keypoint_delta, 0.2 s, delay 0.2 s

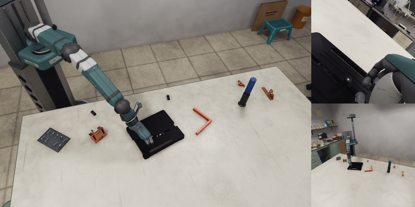R -39 1011 602, 17 98 4, 62 -7 -78, 7, tips 18 31 107, 18 63 108, 6 44 74. Base. Camera 1047, 0 76 65, 100 0 0

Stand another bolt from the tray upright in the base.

R495485495497501505502501497t500500500i500500500m500500500 B500500500
